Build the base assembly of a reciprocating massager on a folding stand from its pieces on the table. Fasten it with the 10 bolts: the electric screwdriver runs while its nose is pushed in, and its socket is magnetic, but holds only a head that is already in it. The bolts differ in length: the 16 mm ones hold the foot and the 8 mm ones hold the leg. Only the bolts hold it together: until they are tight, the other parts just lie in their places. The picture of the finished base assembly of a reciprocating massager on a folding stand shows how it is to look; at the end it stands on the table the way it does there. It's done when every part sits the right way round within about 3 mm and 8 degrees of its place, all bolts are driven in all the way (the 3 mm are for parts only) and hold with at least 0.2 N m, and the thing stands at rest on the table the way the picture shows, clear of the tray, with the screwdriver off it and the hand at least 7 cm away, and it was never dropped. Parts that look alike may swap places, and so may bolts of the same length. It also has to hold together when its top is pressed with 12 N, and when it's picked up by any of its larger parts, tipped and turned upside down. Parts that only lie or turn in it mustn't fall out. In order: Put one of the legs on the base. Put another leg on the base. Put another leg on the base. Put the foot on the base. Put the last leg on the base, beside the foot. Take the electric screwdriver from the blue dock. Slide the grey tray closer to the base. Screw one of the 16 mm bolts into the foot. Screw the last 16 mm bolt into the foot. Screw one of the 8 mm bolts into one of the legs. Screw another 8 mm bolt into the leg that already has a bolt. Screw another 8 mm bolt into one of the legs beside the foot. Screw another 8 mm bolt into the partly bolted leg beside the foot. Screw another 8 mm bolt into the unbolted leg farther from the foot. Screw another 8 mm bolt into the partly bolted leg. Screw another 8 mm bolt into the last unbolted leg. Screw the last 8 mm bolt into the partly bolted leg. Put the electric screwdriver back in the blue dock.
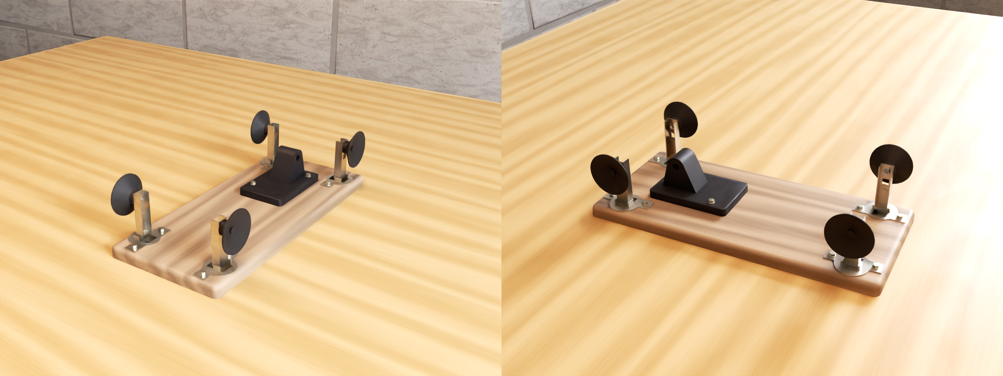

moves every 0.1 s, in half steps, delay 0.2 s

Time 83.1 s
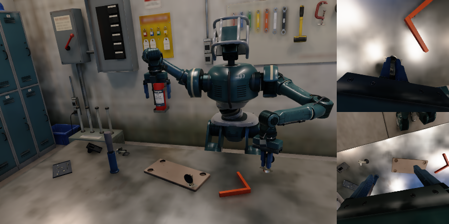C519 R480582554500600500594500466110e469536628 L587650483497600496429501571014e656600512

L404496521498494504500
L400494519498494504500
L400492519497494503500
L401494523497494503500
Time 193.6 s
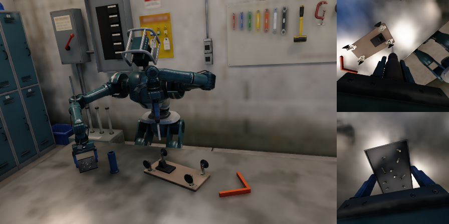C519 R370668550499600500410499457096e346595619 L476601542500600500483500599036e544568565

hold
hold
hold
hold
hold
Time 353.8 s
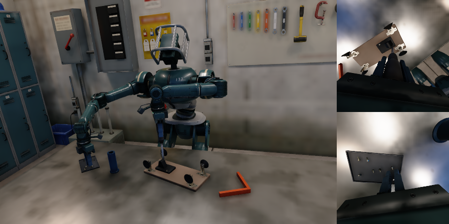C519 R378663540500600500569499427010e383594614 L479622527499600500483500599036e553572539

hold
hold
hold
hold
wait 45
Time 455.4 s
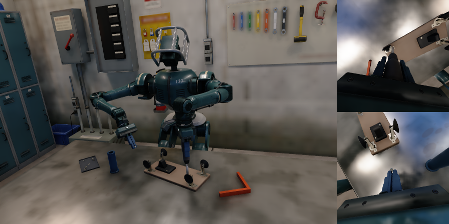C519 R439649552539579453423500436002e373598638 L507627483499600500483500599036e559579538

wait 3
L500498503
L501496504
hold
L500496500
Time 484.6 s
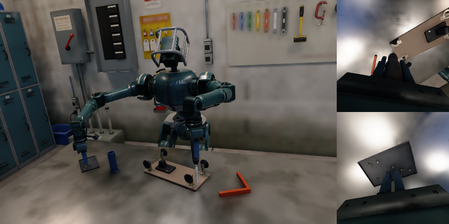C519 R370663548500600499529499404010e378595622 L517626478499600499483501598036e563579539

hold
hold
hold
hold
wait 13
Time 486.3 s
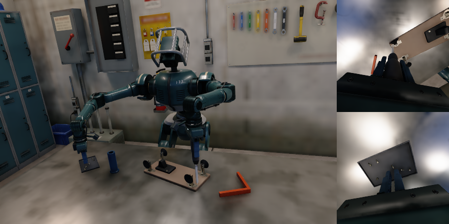C519 R370663548500600499529499404010e378595622 L517626478499600499483501598036e563579539

hold
hold
hold
hold
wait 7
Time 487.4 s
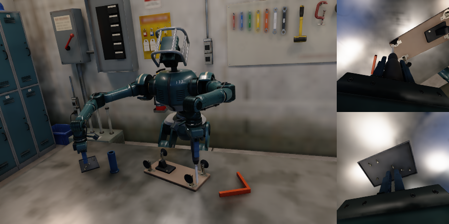C519 R370663548500600499529499404010e378595622 L517626478499600499483501598036e563579539

hold
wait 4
R502502499 L496500498
R503506500 L492502497
R501512502 L493502498
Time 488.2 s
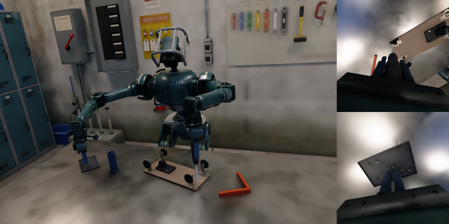C519 R370663548500600499529499404010e378595622 L517626478499600499483501598036e563579539

R500514503 L497502500
R500512500 L500502500
R502510499 L500502500
R502508499 L500502500
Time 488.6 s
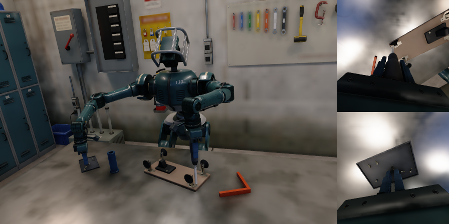C519 R371665548500600499529499404010e378596622 L516627478499600499483501598036e561579538

L500504500
hold
L500502500
R500500500500500500490
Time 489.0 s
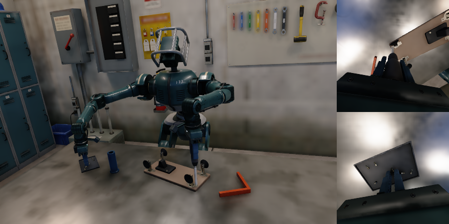C519 R371667548500600499529499404010e378597621 L515628478499600499483501599036e561580538

hold
hold
hold
hold
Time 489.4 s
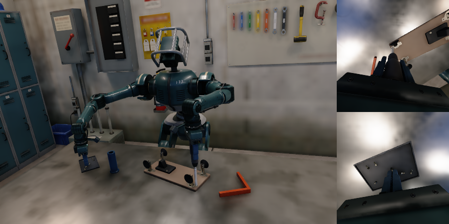C519 R371667548500600499529499404002e378597621 L515628478499600499483500598036e562580538

hold
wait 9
R503494500 L500502500
R506484500499502498500 L498506501
R521474500496510495500 L499508498
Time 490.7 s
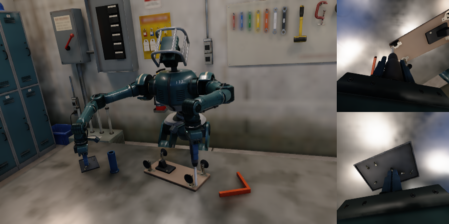C519 R371667548500600499529499404002e378597621 L515628478499600499483501598036e561580538

R543470500492520491500 L499512498
R569472503488534486500 L499512498
R593476506486544481500 L500510500
R604482507483550475500 L500510500
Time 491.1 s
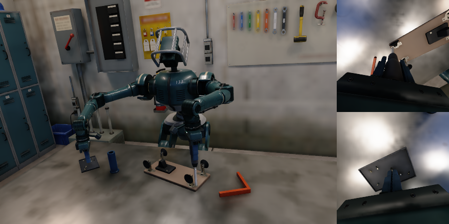C519 R376662548503600496521495402002e377595624 L515629478500600499483500598036e561580538

R609486508485552471500
R609484508486552469500e489500533 L500510500
R609478508488550468500 Le506504500
R610474507491548465500e496502522 L500510500
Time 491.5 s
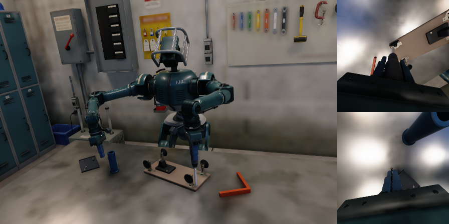C519 R398657550516597480483483403002e373596633 L515629478500600499483501598036e561580538

R607476507492548464500
R603484508494546463500
R596484506495542461500
R576488505498532470500 L502512499
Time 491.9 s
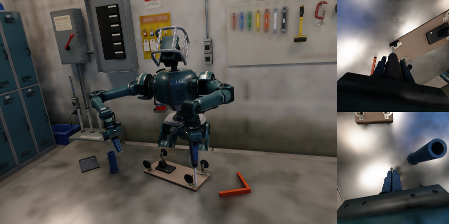C519 R421652552529589465445486418002e372596638 L515629478500600499483501598036e561580538

R554492501498522480500
R528496499498512489500
R509498498 L500510500
R502500499502500499500
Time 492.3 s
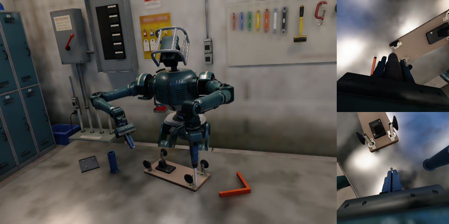C519 R438649553538580454424498435002e373599638 L515630478499600499483501598036e561580538

hold
hold
hold
L503512500
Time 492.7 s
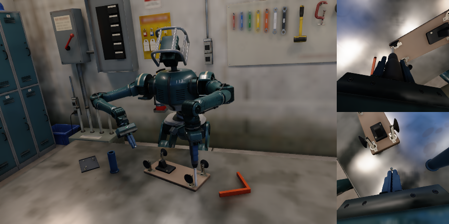C519 R440649553539580454423500436002e373599638 L515630478499600499483501598036e561580538

hold
hold
L500512500
hold
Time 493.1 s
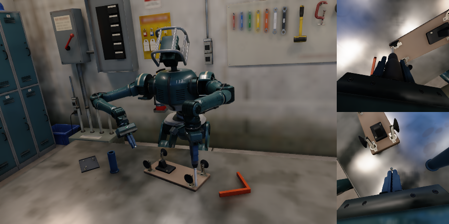C519 R439649553539580454423500436002e373599638 L515630478499600499483501599036e562581538

hold
hold
hold
L500512497
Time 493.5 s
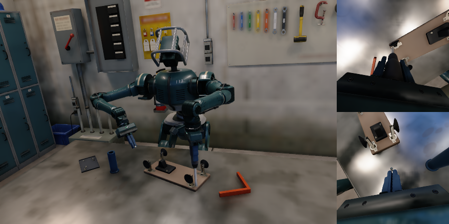C519 R439649553539580454423500436002e373599638 L515630478499600499483501599036e562581538

hold
hold
hold
hold
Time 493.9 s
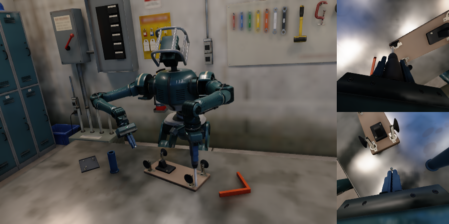C519 R439649553539580454423500436002e373599638 L515630478499600500482500598035e561581538

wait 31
L503508500500500503500
L509502498499500508500
L519498497502500517500
L530500495503500524500
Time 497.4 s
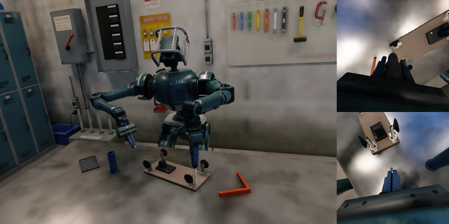C519 R439649553539580454423500436002e373599638 L516630478498600499483500598035e562581538

L537504497504500531500
L540506497502500536500
L540508497502500536500
L537512494502500533500
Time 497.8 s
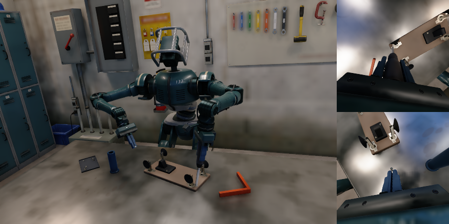C519 R439649553539580454423500436002e373599638 L523630477478598501483495598035e573583540

L532512494503500527500
L523508496502500520500
L516500497499500511500
L510486499
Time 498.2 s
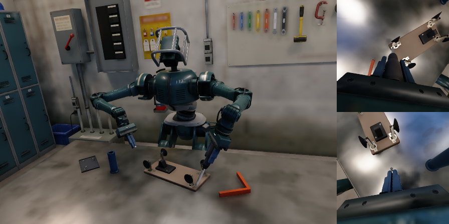C519 R440649553539580454423500436002e373599638 L531632476456589504485489598035e584589543

L511470501
L517452501
L517440501501498502500
L505432509503498500500
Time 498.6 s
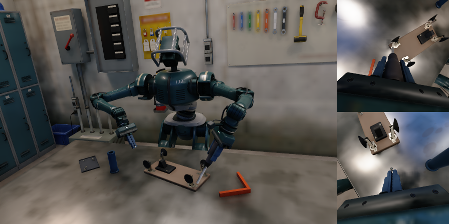C519 R439649553539580454423500436002e373599638 L533628476453588503486489598035e586589544

L486432520507498499500
L462436533513494499500
L442442543517490498500
L430450554520488496500
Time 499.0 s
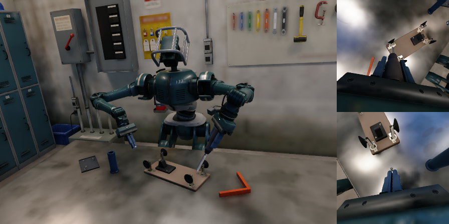C519 R439649553539580454423500436002e373599638 L533614479453588506483485597035e586583544

L422462560521488497500
L421476562521488497500e479486494
Re499494498 L420488560520490496500
L418500561520490496500
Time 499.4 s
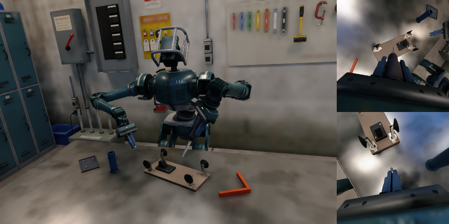C519 R439649553539580454423500436002e373599638 L517605491454587515474471592035e583580543

L417506560520488496500
L417510557522488494500
L417512557522488494500
L415514558522488494500
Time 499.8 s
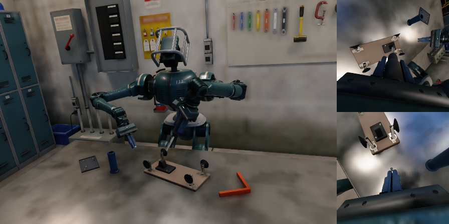C519 R440649553539580454423500436002e373598638 L496606506456586526464457583035e574578541

L415514558520488493500
L415512558520490493500
L417512560519490491500
L417514560519490491500e439498498
